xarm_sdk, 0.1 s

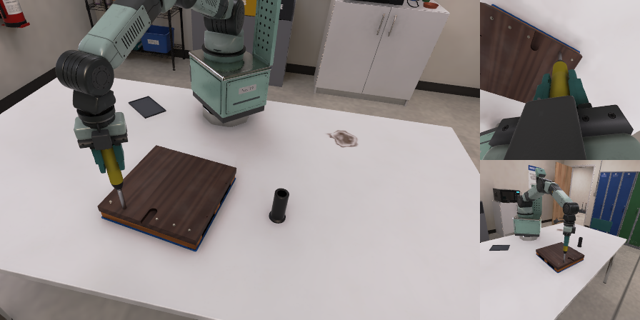R 526 337 205, 0 -1 -100, 96 -27 0, 30. Camera 597 930 684, -45 -62 -65, -83 55 5
arm.set_servo_cartesian([525.7, 336.9, 204.7, 180.0, 0.3, 74.3])
arm.set_gripper_position(273)

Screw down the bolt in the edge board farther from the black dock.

arm.set_servo_cartesian([525.7, 336.8, 211.6, 180.0, 0.0, 74.3])
arm.set_gripper_position(4)
